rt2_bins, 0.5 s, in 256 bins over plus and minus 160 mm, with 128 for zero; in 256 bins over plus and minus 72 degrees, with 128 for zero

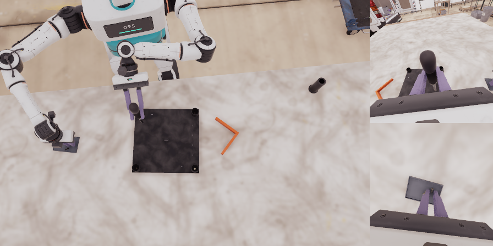R 519 -396 19, 1 0 -100, 20 98 0, 14. L 540 -37 275, 81 -7 -58, -9 -100 -1, 29. Base. Camera 903 79 1375, -26 5 -96, 22 98 -1

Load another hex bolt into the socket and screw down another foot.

0 128 128 128 128 128 128 255 128 128 128 128 128 128 255 128 128 128
